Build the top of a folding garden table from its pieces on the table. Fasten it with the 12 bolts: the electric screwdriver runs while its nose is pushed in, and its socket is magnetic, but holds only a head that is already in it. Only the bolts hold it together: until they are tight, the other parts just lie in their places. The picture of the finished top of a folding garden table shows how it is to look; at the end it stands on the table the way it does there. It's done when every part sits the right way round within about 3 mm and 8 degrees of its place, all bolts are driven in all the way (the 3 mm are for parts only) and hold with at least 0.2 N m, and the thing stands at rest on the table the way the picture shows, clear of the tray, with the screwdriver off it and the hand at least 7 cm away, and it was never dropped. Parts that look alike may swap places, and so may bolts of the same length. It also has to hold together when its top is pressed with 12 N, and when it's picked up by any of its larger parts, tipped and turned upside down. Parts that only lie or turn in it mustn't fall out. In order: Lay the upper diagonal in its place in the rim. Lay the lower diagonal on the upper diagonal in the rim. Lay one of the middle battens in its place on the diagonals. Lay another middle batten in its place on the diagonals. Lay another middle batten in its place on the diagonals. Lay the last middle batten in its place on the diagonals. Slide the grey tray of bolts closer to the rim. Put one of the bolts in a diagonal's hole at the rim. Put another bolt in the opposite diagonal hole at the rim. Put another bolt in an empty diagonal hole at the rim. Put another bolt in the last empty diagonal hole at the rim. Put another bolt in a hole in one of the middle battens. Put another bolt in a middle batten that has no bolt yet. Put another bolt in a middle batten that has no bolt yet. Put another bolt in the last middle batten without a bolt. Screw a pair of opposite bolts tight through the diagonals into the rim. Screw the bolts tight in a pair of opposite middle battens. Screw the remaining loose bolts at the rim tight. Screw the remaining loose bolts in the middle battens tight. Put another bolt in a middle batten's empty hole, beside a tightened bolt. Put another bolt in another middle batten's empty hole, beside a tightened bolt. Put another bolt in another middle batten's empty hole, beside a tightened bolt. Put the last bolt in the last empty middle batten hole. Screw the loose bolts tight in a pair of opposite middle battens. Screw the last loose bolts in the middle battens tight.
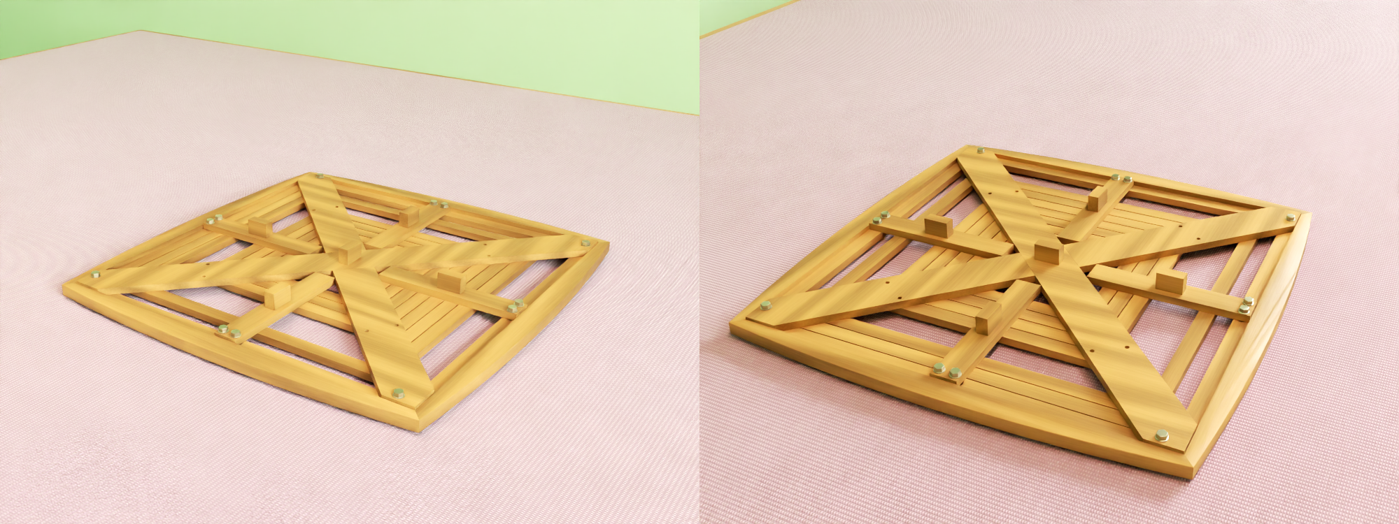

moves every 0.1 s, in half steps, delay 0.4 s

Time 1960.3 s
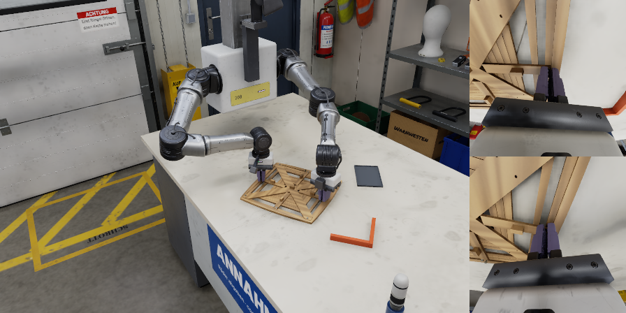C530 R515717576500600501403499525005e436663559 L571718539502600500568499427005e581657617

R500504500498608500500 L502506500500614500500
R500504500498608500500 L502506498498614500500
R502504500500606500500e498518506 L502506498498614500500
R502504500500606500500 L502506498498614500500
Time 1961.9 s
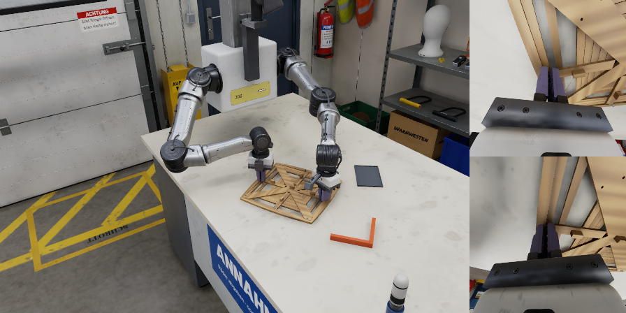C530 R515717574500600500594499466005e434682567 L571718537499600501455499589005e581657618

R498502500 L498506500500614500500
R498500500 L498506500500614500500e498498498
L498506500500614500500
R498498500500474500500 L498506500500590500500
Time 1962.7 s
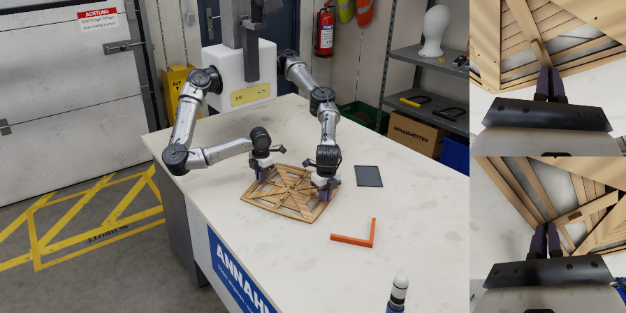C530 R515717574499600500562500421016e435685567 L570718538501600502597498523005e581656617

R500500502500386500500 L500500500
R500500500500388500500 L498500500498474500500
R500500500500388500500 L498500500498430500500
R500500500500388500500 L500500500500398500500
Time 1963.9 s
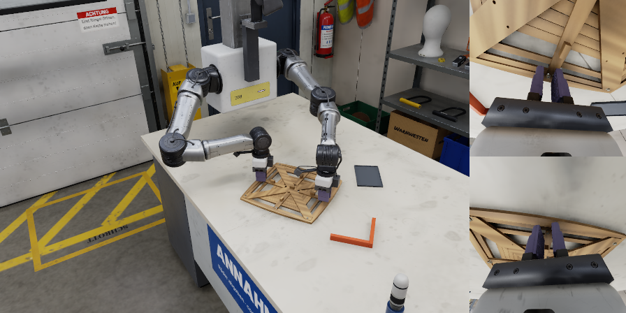C530 R516717575501600500511499599017e435671561 L570718537499600501534499594017e582656618

R500498500500390500500 L500500500500388502500
R500502500502388500500 L500502500500388500500
R500500500500388500500 L502502502500388500500
R500500500500388500500 L500500500500388500500e502498500
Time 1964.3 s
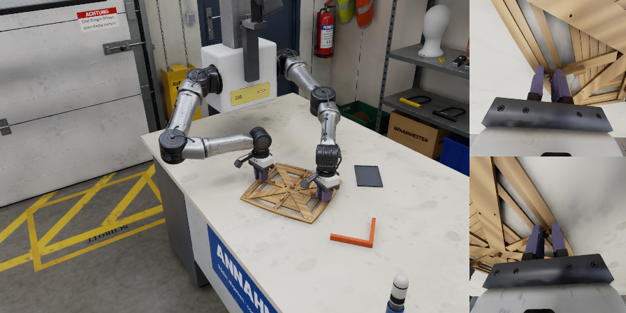C530 R515717576500600501424500565017e435665559 L571718537499600500441499581017e582656618

R500500500500388500500 L500500500500388500500
R500500500500386500500e506478494 L498498498500388500500
R500500500500388500500 L500500500500388500500
R500500500500388500500 L500500500500386500500
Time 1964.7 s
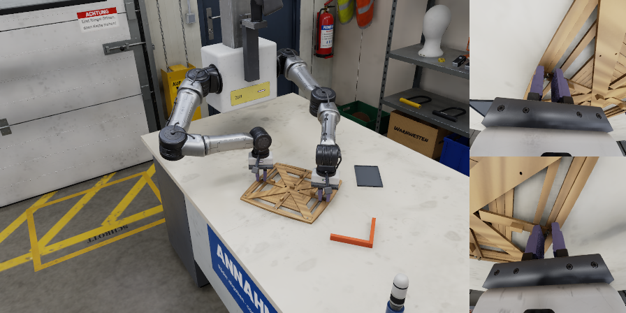C530 R515717576500600501400500496017e435662559 L572718537499600499402499519017e582657618

R500500500500386500500 L502500502500386502500e500496500
R502500500500412500500 L500502502500388500500
R500500500500460500500 L500500500500388500500
L498502500500388500500
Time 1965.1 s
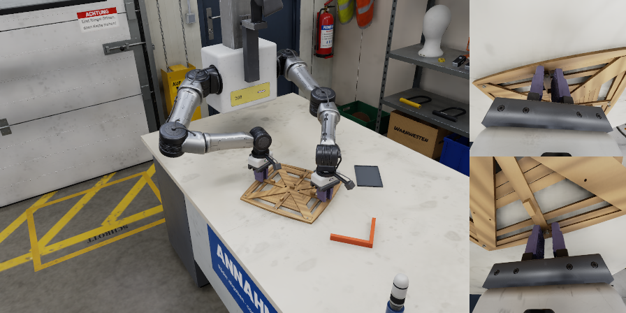C530 R514717575499600501438500422017e436658557 L572718538501600499421500439017e581657617

R500500500500500500500 L500500500500388500500
L500500500500388500500e504496500
L500498500500388500500
R500498500 L500498500500412500500
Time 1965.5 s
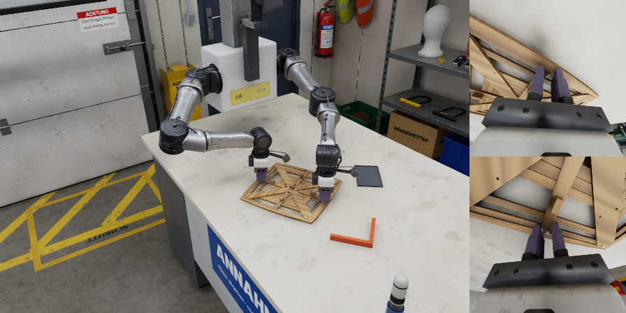C530 R514717575499600500494500400017e437655557 L572718539501600499506499400017e581657618

L500500500500458500500
hold
hold
L500500500500500500500
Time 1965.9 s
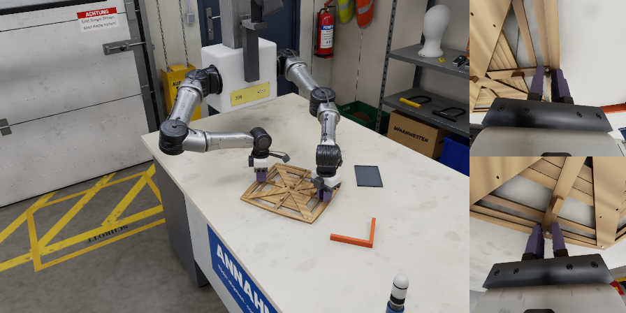C530 R514718575499600500494500400017e437656557 L571718539501600501572499431017e581657617

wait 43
R500500500500498500500 L500500500500518500500
R502500500498494500489 L500502500500544500500
L502502500500564500500
R500500502500498500500 L502502500500574500500
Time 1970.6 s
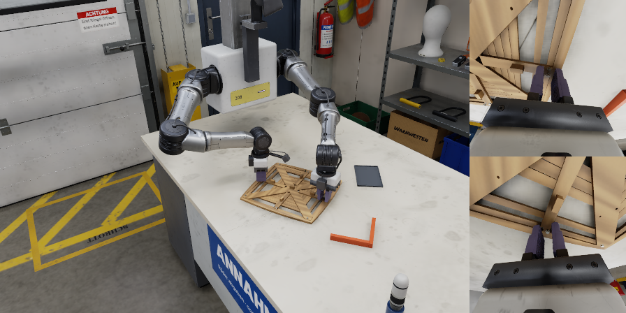C530 R514717575499600500494500400017e437656557 L571718539501600501584499445017e581657617

L502500500500572500500
R500502500 L500500500500564500489e504494500
R500504500 L500500500500544500500
R500506500
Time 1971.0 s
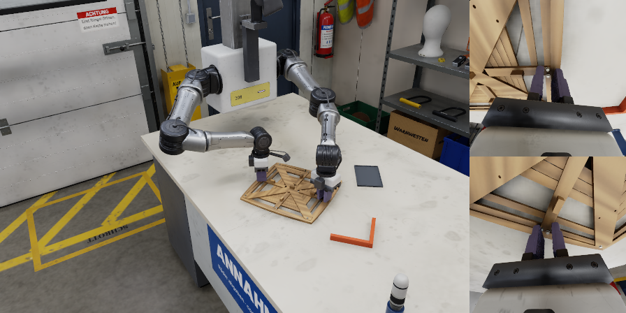C530 R515717575499600499497499400014e437655557 L571718539501600500564499423017e581657618

R500506500500534502500
R500506500500580502500e500508504 L500500500498502500500
R500506500500606500500 L500502500498532500500
R500506500500614498500 L500502500500574500500
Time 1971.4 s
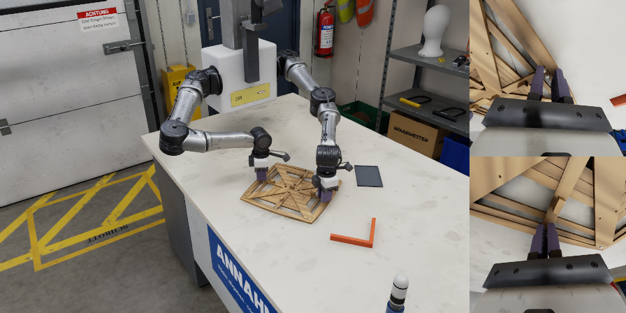C530 R514717575499600500497500400005e437656557 L572718539501600500522500403017e581657617

R500506500500614500500 L500502502500600500500
R500506500500612500500 L500502502500606500500
R500506500500614500500e496518504 L500502500500606500500
R500506500500614500500 L500502500500606500500
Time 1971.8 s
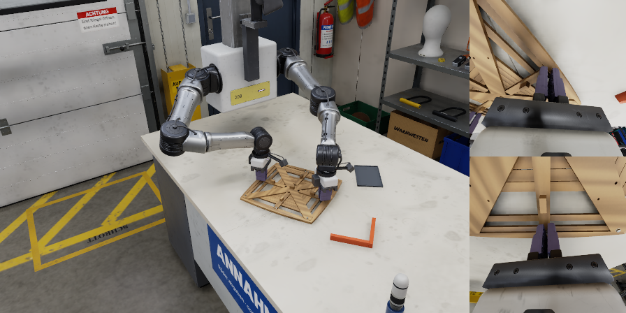C530 R514717575499600500441500420005e437659558 L572718539501600499504499400006e581656618

R500506500500614500500 L500502500500606500500
R500506500500612500500 L500502500500606500500
R500506500500612500500 L500502500500606498500
R500506500500612500500 L502502500500606498500e500494498
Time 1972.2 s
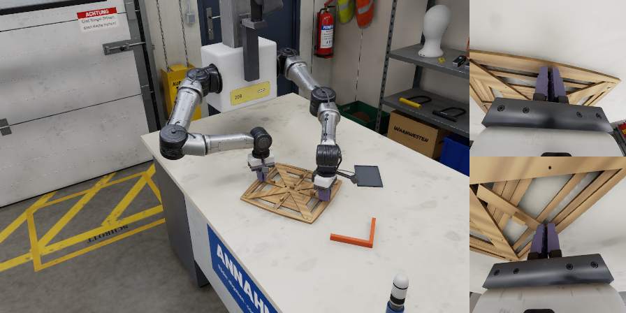C530 R515717576499600501402499482005e436662558 L572718538500600498439499421006e582657618

R500506500500614500500e496518506 L502502500500606500500
R502506500500614498500 L500502500500606500500
R502506500498614500500 L500502500500606500500
R500506500500614500500 L500502502500606500500
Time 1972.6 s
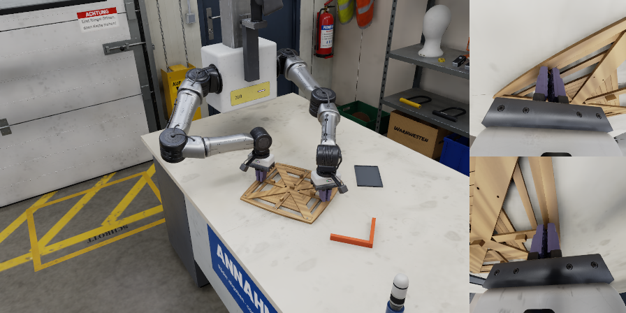C530 R515717576500600502422499562005e435666560 L572718537499600499401499490006e581657618

R500504500500614500500 L500502502500606500500
R502504500500614500500 L500502502500606500500
R502504500498614500500 L500502502500608500500
R502504500498612500500e500520508 L500502502500606500500e500494498
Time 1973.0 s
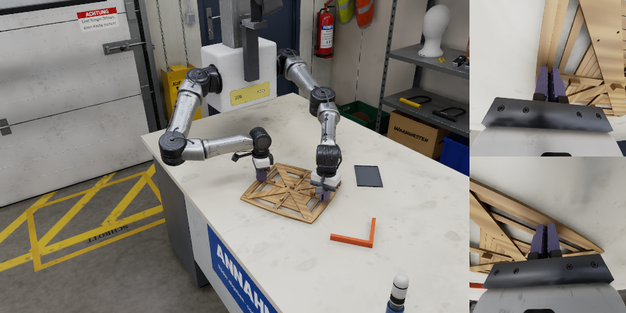C530 R516718576501600501496499600005e435670561 L571718537498600500424499565006e581656618

R502504500500612500500 L500502502500606500500
R502504500500614500500 L500502500500606500500
R502504498498614500500 L500502500500606500500
R500504498498614500500 L500502500500604500500
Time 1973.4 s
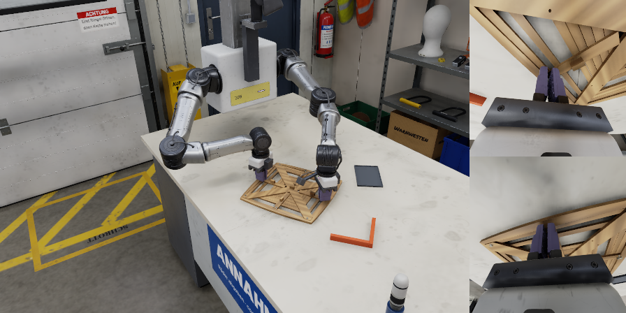C530 R516718575501600500574499568005e434676563 L570718537499600501495499600006e582657618

R500504500498612498500 L500502500500574500500
R500504500500610500500e500524512 L500502500500530500511
R500504498500580500500 L500500500500506500500
R500504500500534500512
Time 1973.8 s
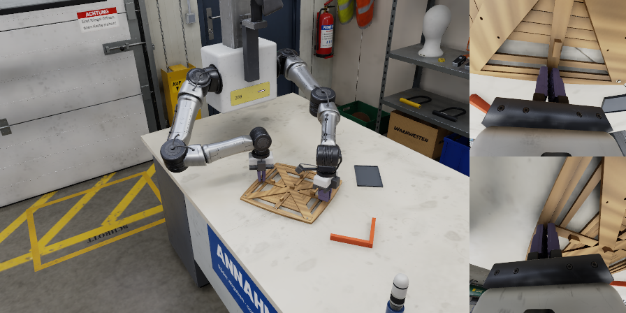C530 R515718574500600499598500478005e435682566 L570718538500600502576499565006e581657618

hold
R500502500 L502498500500498500500
R500500500 L502500500500464500500
R500498500500498500500 L500500500500418500500e500494498
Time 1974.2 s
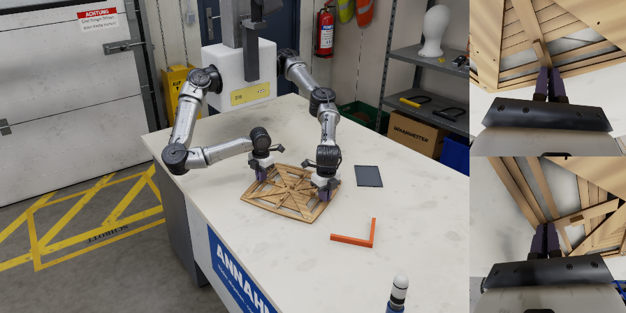C530 R515718574500600500565500424005e435685568 L570718538500600502589499545010e581657618

R500498500500466500500 L498500500500392500500
R500498500500420500500 L500500500500386500500
R500498500500394500500 L502500500500386500500
R500500500500388500500 L500500500500386500500e498496500
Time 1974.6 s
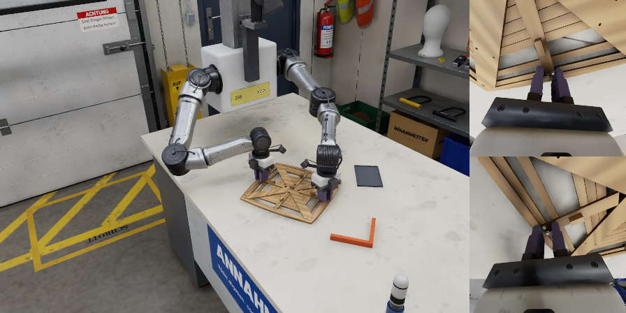C530 R515718574499600500562500422017e435686568 L570718538500600502583499555017e581657618

R500500500500388500500 L498500500500386500500
R500500498500388498500 L500500500500386500500
R500500498500388500500 L500502502500386500500
R500500500500388500500 L500500500500386500500
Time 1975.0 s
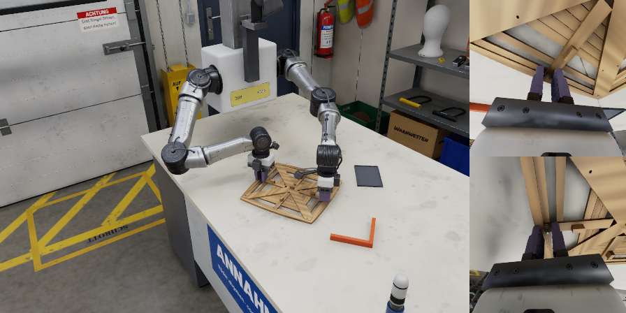C530 R515717574500600499592500462017e435683566 L571718537499600501515499599017e582657618

R502500500500388500500 L500500500500386500500e498496498
R500500500500388500500 L500500500500386500500
R500500500500388500500 L502498498500386500500
R500500500500386500500 L500500500500386502500
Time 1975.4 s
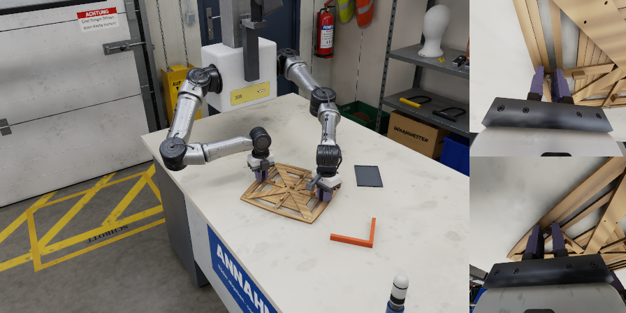C530 R516717574501600499589500545017e434677564 L571718537498600500433499575017e582657618

R500500500502386500500 L500500500500386500500e502496500
R500500500500388500500e502476490 L500500500500386500500
R500498500500388500500 L500498500500384500500
R498498500500388500500 L500500500500384500500
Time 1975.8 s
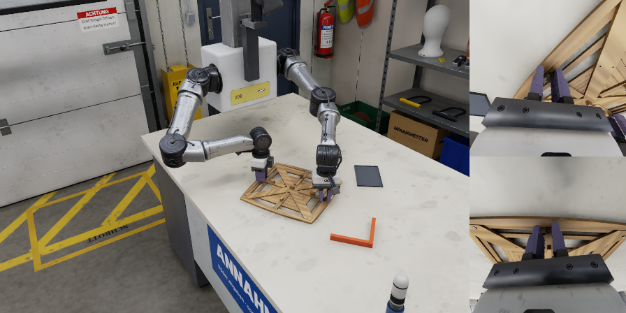C530 R516717575501600500525500597017e435672562 L572718537499600499400499497017e581657618

R500502500500388500500 L500502500500386500500
R500500500500386500500 L498502502500386500500
R500500500500388500500 L500500500500386500500e504498500
R500498500500388500500e504478494 L502500500500386500500
